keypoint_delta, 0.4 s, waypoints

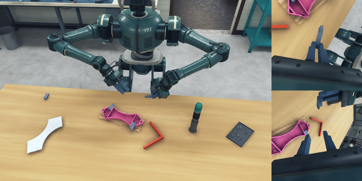R -95 896 872, 62 71 -32, 63 -70 -32, 37. L 72 969 897, -41 88 24, -22 -35 91, 10. Base. Camera 1123, -3 72 70, 100 4 0

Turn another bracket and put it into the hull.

R500501500500499501499499501 L438482485452465503468476531 B500500500
